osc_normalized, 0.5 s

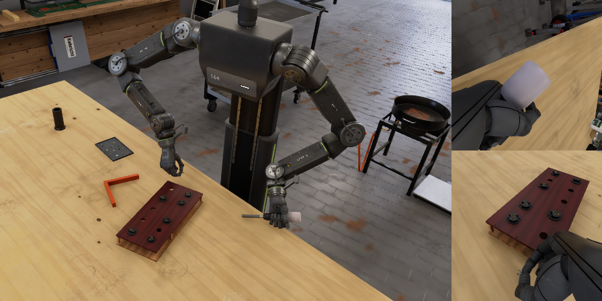R 262 -101 817, -38 39 -84, 92 24 -30, 0, tips 15 33 90, 16 43 92, 5 37 58, -9 35 52, -18 34 46. L 314 328 829, 95 29 11, 3 -41 91, 0, tips 30 -55 86, 17 -30 59, 5 -29 59, -8 -25 56, -18 -24 54. Base. Camera 1280 594 1787, -73 -37 -57, -50 86 8

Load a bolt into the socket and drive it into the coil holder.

[0.122, 0.643, 0.096, -0.045, -0.142, 0.042, 1.00, 0.000, 0.000, 0.000, 0.000, 0.000, 0.000, 0.000, 0.000, 0.000, 0.000, 0.000, 0.000, 0.000, 0.000, 0.000, 0.005, -0.021, -0.021, 0.000, 0.000, 0.000, 1.00, 0.000, -0.004, -0.008, -0.004, -0.006, 0.006, 0.000, 0.000, 0.000, 0.009, 0.001, -0.001, 0.000, 0.000, 0.000, 0.000, 0.000, 0.000]
